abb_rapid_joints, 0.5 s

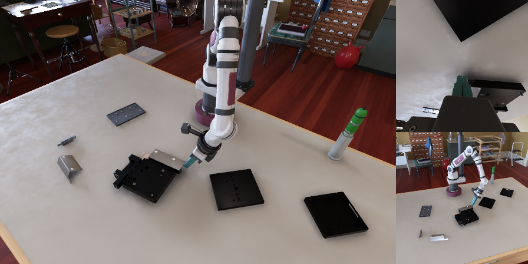R joints -36 42 114 -51 51 -45, 311 103 35, 8 -46 -88, 99 17 0, 0. Camera 693 424 652, -59 -43 -68, -60 80 1
MoveAbsJ [-36.2,41.7,114.5,-50.8,51.0,-44.9], vmax, fine, tool0;
g_MoveTo 0.2;

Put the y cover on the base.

MoveAbsJ [-36.1,41.7,114.5,-50.4,50.6,-45.2], vmax, fine, tool0;
g_MoveTo 7.1;
